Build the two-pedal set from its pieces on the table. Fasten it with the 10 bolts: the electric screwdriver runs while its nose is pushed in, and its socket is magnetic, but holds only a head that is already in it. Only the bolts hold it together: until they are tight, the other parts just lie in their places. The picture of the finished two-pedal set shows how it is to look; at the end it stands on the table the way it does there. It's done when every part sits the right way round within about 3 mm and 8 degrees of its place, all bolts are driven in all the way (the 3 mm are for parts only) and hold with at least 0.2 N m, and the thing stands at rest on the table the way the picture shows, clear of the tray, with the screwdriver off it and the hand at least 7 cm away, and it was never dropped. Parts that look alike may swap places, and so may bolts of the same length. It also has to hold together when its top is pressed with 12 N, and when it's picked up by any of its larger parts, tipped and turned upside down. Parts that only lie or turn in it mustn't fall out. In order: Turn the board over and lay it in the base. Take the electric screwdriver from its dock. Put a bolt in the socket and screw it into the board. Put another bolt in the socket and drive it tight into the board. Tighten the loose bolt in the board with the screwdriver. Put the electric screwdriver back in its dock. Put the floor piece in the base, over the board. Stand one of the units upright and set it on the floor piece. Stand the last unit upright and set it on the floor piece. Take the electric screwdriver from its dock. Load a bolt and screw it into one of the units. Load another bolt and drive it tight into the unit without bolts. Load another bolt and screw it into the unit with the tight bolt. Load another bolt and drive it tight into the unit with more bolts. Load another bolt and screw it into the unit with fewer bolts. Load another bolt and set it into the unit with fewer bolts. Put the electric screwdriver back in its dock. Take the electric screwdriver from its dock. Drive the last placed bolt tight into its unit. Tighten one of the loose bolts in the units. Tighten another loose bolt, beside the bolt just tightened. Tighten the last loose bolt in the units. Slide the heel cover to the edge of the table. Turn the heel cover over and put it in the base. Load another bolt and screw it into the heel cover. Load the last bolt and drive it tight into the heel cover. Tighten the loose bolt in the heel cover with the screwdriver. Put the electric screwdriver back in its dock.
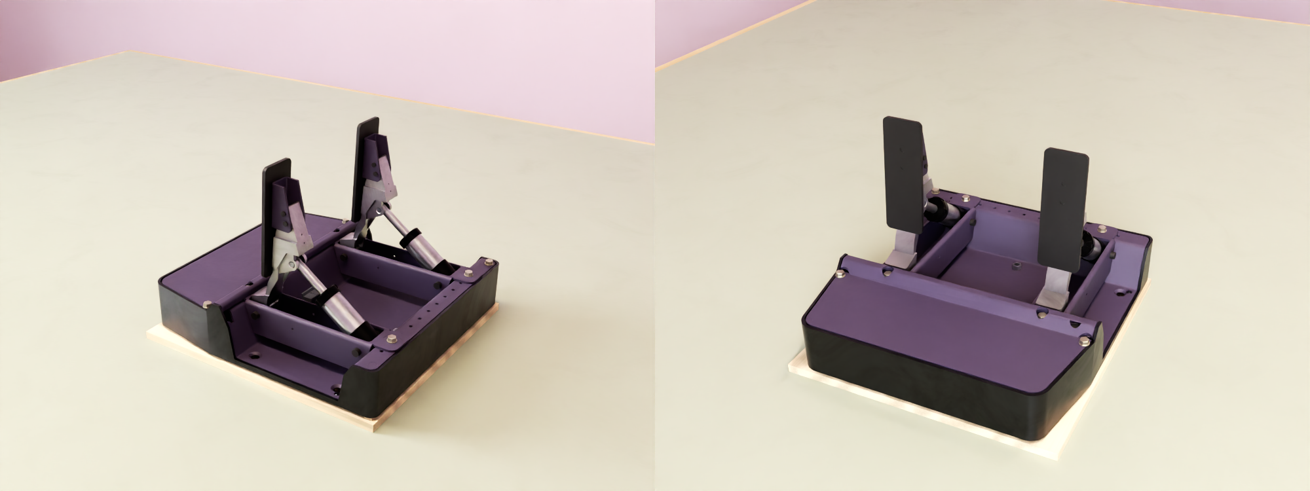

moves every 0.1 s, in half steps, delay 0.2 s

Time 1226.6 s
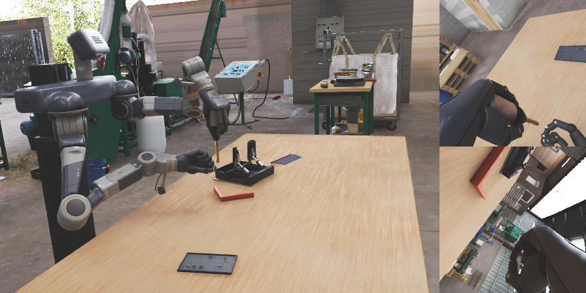C514 R491608604587510452548499588000t517540606i519553608m507544568r490541560l479540555e382619551 L493572604499600503431497572027t515473624i523431625m506431625r490457556l478458551e470560689

Rt500502500
hold
hold
hold
hold
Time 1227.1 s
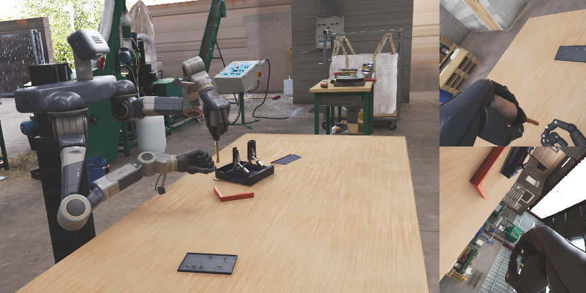C514 R491608604587510452548499588000t517540606i519553608m507544568r490541560l479540555e382619551 L493572604499600503431497572027t515473624i523431625m506431625r490457556l478458551e470560689

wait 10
L495498502500498500500
L489502502498492499500
L480506504498484499500
Rt501501499 L475508504500482500500
L476508502500482500500
hold
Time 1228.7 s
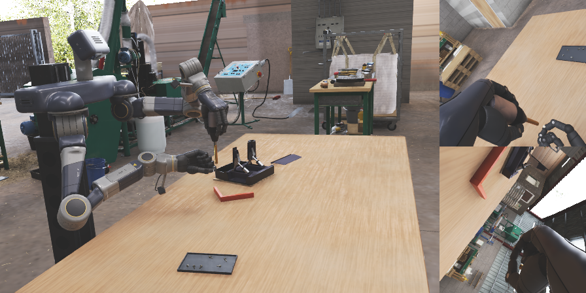C514 R491608604587510452548499588000t517540606i519553608m507544568r490541560l479540555e382619551 L491574604499600503427498568027t515473624i523431625m506431625r490457556l478458551e470560689

hold
hold
Rt500502500
hold
hold
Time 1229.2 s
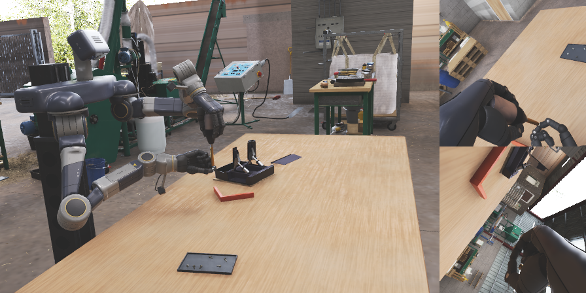C514 R491608604587510452548499588000t518540606i519553607m507544568r490541560l479540555e382619551 L488575604499600502421498562027t515473624i523431625m506431625r490457556l478458551e470561689

hold
hold
hold
hold
Lt501482495
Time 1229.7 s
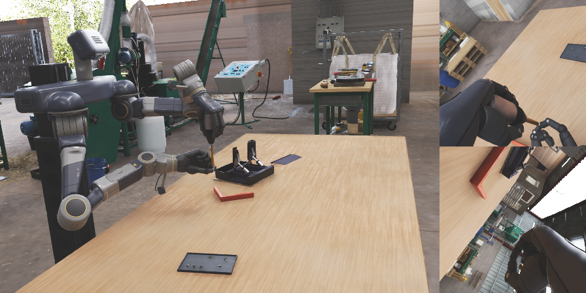C514 R491608604587510452548499588000t518540606i519553608m507544568r490541560l479540555e382619551 L488575604499600502421497562027t515473624i523431625m506431625r490457556l478458551e470561689

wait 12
L497498503
L497502501500498500500
L499504502
L499504502500498500500
L499504502
L500502500
L499500502
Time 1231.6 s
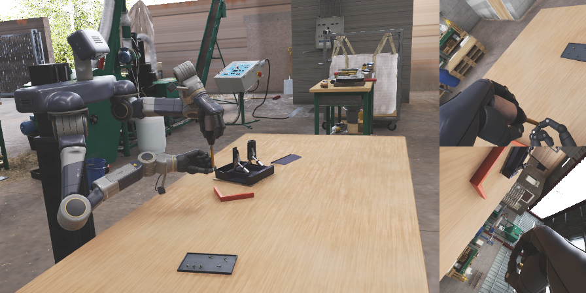C514 R491608604587510452548499588000t518540606i519553608m507544568r490541560l479540555e382619551 L489576604498600503421497561027t515473624i523431625m506431625r490457556l478458551e470561689

L499500502
L499500504
L497500503
L497498503500496500500e499494502
Re503502499 L497498503500490500500
